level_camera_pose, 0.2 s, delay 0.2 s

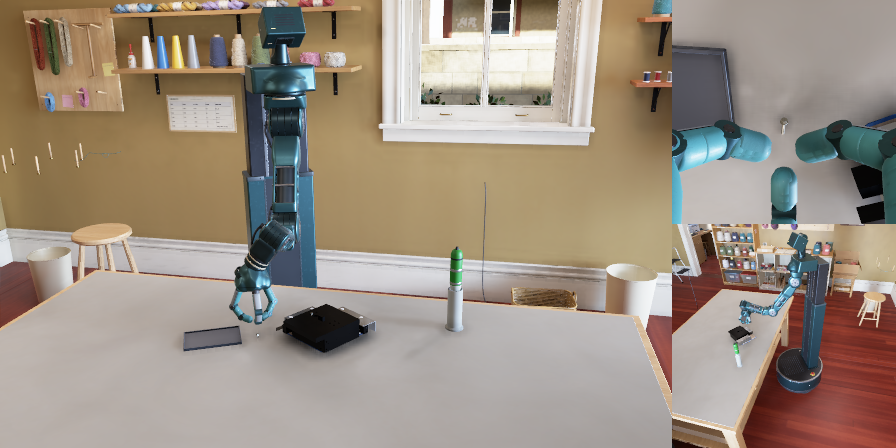R -229 750 1506, 5 98 -17, 97 -9 -24, 20, tips 0 -19 137, 16 9 136, -15 9 136. Base. Camera 1548, -1 30 95, 100 3 0
R443688627505598483597491476020t500500500i500500500m500500500 B500500500

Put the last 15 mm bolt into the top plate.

R443693626504598481593490465020i500501500m500501500
